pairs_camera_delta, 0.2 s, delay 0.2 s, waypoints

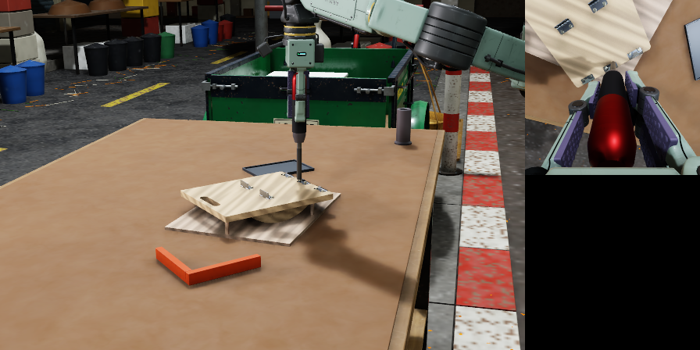R 75 -131 1480, 1 96 28, -3 -28 96, 29. Base. Camera 483, -2 -96 -28

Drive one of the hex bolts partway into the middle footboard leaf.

position x=+0 y=-4 z=-1 rotation rx=-0.1 ry=-0.1 rz=-0.1 grip=-14 | base forward=+0 left=+0 turn_left=+0.0
